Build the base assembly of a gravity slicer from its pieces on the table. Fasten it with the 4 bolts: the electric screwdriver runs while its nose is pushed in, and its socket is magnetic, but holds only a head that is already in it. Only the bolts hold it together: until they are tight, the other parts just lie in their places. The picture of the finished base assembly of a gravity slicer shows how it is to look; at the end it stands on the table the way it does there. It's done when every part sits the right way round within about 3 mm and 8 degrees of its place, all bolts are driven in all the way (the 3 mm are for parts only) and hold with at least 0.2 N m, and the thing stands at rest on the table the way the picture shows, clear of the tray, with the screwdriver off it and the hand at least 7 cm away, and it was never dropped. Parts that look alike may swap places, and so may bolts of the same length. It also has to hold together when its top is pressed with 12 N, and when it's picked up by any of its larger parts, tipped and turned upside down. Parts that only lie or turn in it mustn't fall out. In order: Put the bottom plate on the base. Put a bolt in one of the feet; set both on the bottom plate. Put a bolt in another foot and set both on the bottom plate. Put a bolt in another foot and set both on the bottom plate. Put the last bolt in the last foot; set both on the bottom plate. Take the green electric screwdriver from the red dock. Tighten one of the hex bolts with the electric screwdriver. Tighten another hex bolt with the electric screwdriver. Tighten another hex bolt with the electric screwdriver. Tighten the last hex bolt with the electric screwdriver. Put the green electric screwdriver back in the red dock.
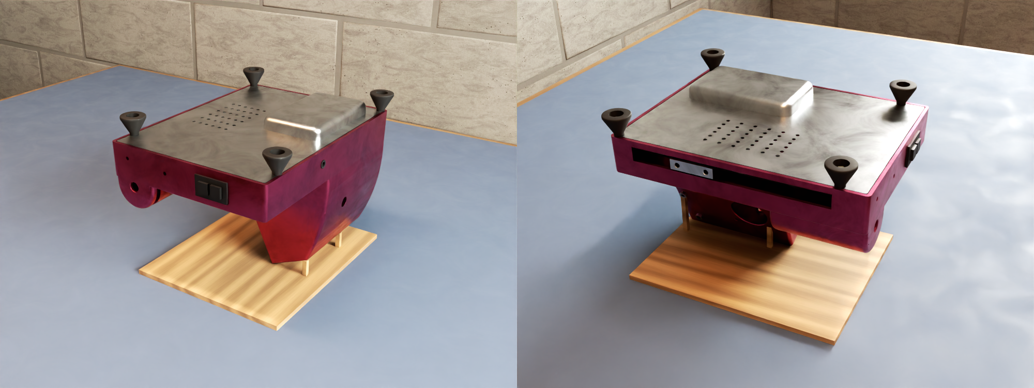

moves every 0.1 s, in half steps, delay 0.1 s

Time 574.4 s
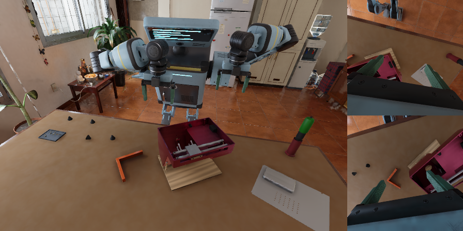C533 R490591416500600500598500481110e423559448 L573584434500600500598500481110e639530473

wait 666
L502500499
L506498498498496501500
L510496497498494501500
L513496494500492503500e509506511
L518494493498490504500
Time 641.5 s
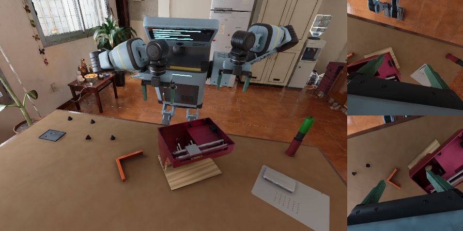C533 R490591416500600500598500481110e423559448 L574583433499600499599501484110e641531474

L522492492497488505500e516514518
L528492489498486507500
L529492488498482507500e521518521
L532492488497480508500e521520524
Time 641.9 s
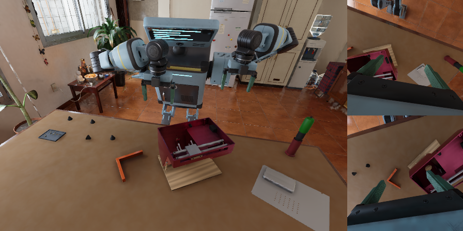C533 R490591416500600500598500481110e423559448 L580581431494600498600506493110e645535478

L535494488498480510500e522526526
L539496487499480511500
L541496486499480511500e525536520
L539498487498478513500e524536522
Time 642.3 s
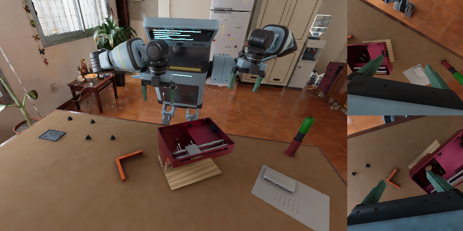C533 R490591416500600500598500481110e423559448 L587580428487599495599514508110e650543483

L539502487499478514500e524540519
L539506487502478514500
L538510486503480516500e521550509
L534514484503482516500
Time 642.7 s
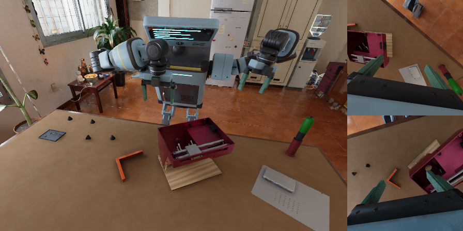C533 R490591416500600500598500481110e423559448 L596581426477597493594524524110e656553486

L528516484506482516500
L523520483506484516500
L518522482507486515500e511554488
L513524478507488515500e506554479
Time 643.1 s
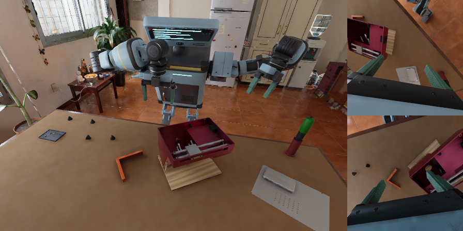C533 R490591416500600500598500481110e423559448 L602585422466594493586534537110e659565484

L506526476509490513500e502554472
L498526476510492512500
L491524474511494509500
L484522472509496508500e492544451
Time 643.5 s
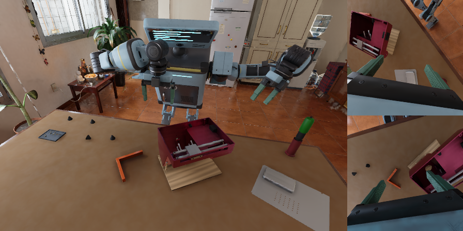C533 R490591416500600500598500481110e423560448 L602590417457590497580539546110e659576477

L478522469510498505500e487530451
Re500500500 L473518468510500502500e484518448
L468516469510502499500e480514443
L463506469510502497500e475510434
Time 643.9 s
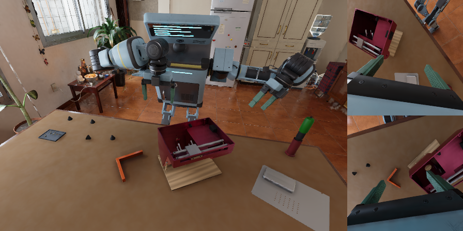C533 R490591416500600500598500481110e423559448 L598596411454589503578538549110e656582467

L459498464508502493500e471496433
L460502466508500491500e471492438
L466498466506496489500e471484448
L470496468507492486500e472480453
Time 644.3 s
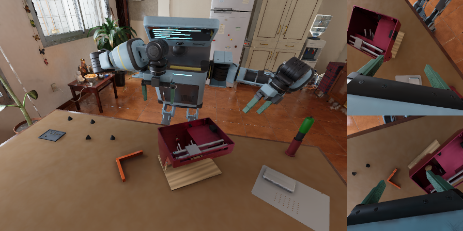C533 R490591416500600500598500481110e423559448 L589595403459591509580531551110e649581454

L474494470505490485500e472474458
L477492470505490485500e473472463
L480488470503488485500e473464468
Re500504500 L482490473501486483500e474466473
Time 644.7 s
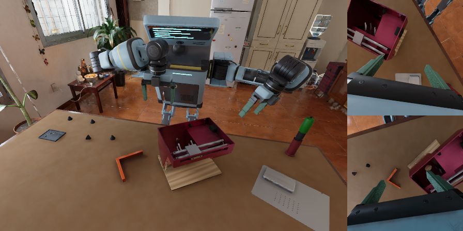C533 R490591416500600500598500481110e423558448 L584594397469594511579520558110e643574445

L486486475498486483500e475462477
L492486478499486480500e475466480
Re500494503 L492476478497486481500e474460482
L494480481497486484500e478462487
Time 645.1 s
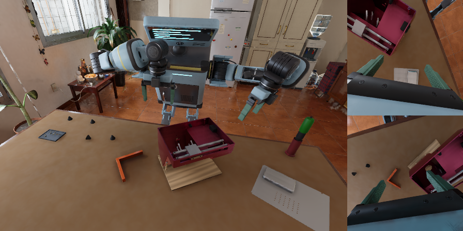C533 R490591416500600500598500481110e423560448 L581591392481598508574509566110e637567441

L497478481495488485500
L501484483495488485500e482468492
L501484486497488487500
L502484490495490488500e486470499
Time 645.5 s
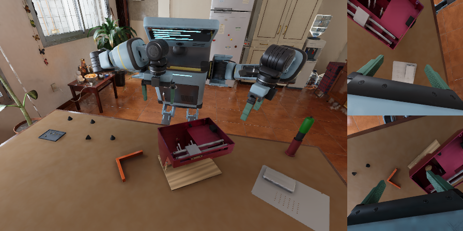C533 R490591416500600500598500481110e423559448 L581586388492600503568503573110e633559439

L503486492497492490500
L502486493496494493500
L502488493498494494500e493482498
L502494496499494496500
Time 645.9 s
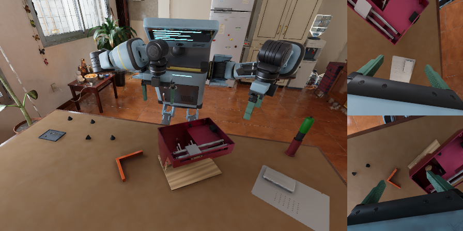C533 R490591416500600500598500481110e423559448 L581583386498600500564501577110e631555439

L500496497
hold
hold
hold
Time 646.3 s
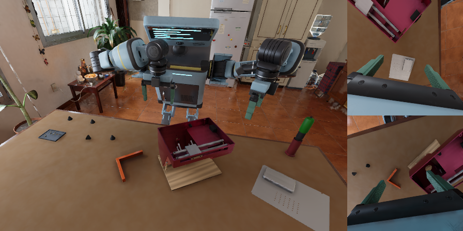C533 R490591416500600500598500481110e423559448 L581583386500600500563500578110e631554439

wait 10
R497500500500502500500 L506504498
R490500501497510497500e485488510 L519512491
R486500502496520495500e474480519 L537526484499500498494
R483496502495528494500 L557540477e522520513
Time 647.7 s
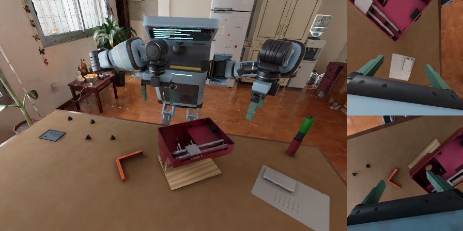C533 R488591416501600498597498476110e420556450 L584585384500600500563500578108e632557439

R483494502493534492492 L572552470500500500496
R482496500492536491500 L578560467
R477500498494536490488 L579568469500500500497
R476496500494536490500 L576566469
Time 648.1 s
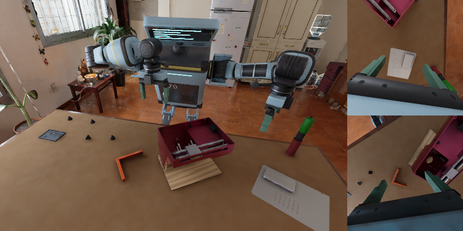C533 R484590416506600493588491453096e413556454 L599596378500600500563500578097e637563442

R474496501494534490494 L575568470499500498496
R472498501497534490500 L574572473
R470498499498536489493 L573576474
R469498501497536487500 L564578476e505522503
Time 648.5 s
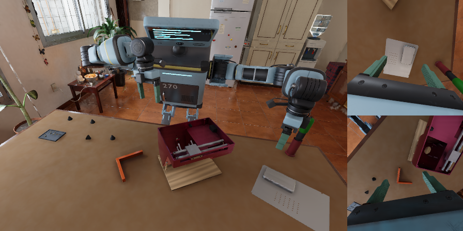C533 R478590416511598487571483432084e406557459 L615612371500600500563500578093e640570443

R467496502495534488494e461504531 L560582478
R463494503497534487500 L555582479
R463492503497534487494 L551584480500500500503
R463500503498534486500 L542586485
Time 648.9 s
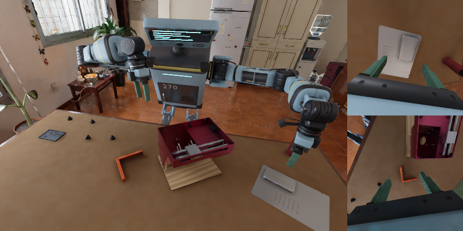C533 R471588417516597480549474417071e397558466 L628629366500600500563500578093e640574442

R463496503498534486493 L529576485499500498496
R463494503500534484500 L519566491
R463494503500534484494 L512556495
R463496503500532484500 L509540498
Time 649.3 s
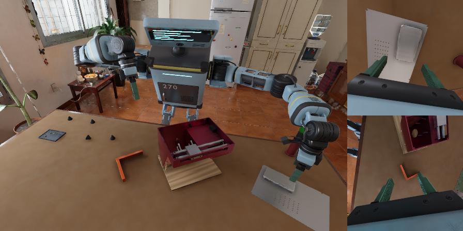C533 R463588417521594474523469408058e390561473 L634645364501600500563500578092e638580440

R464496502500532482493 L504526499
R464494502500532482500e470508539
R464494502501532483496 L500502500
R464496502503532482500
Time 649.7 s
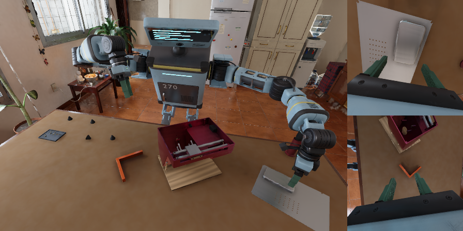C533 R455586418526591468496468405047e384563482 L635650363501600500563500578092e638580439

R463500503503532482500
R464494502501532480500
R466494503501532480500
R470496502503530479500
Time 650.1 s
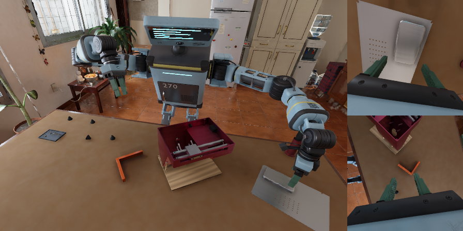C533 R448586418531587462469472409047e379566490 L635650363501600500563500578092e638580439

R473496502503530479500
R474496501504530478500
R476494502504530478500
R479494500504530478500
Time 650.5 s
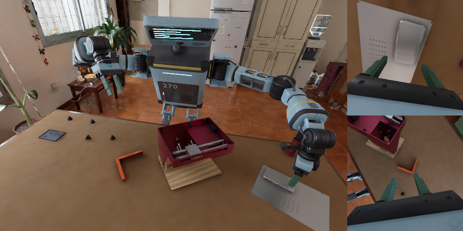C533 R442585419536583457445481419047e375569498 L635650363501600500563500578092e638580439

R480496499504528478500
R483498499504528478500
R486498499506526479500
R487498500504518486500
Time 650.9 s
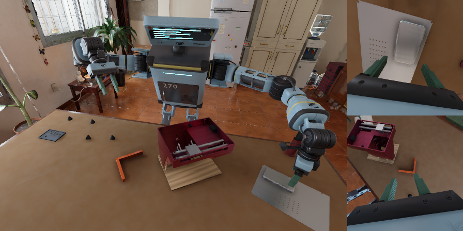C533 R438584419539578451427495432047e374571503 L635650363501600500563500578092e638580439

R490498501502510490500
hold
R497500500
hold
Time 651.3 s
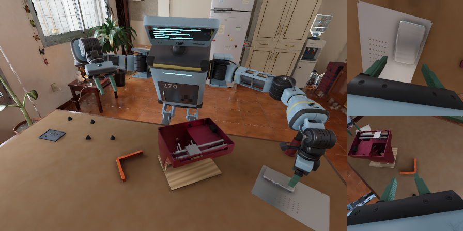C533 R436583419541576450422500437047e373572505 L635650363501600500563500578092e638580439

hold
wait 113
L500504500
L500514500
L500528500
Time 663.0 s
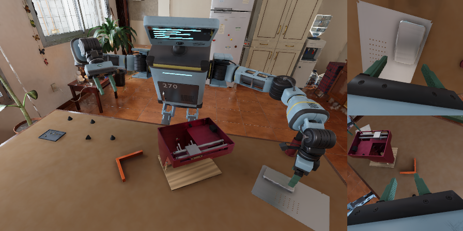C533 R436583419541576450422500437047e373572505 L635650363501600500563500578092e637581439

L500542500
L503546500
L503536500
L502524499
